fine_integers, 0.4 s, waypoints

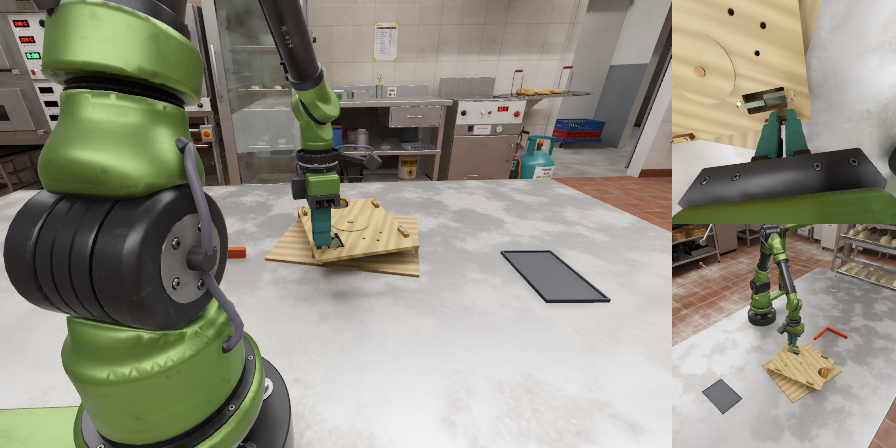R 319 -109 59, 0 0 -100, -98 -19 0, 11. Camera -174 -122 314, 90 -2 -43, -3 -100 -1
31921,-10914,5874,24248,-19958,49,1104

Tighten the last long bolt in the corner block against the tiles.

32170,-10773,5833,28036,-14164,47,1104
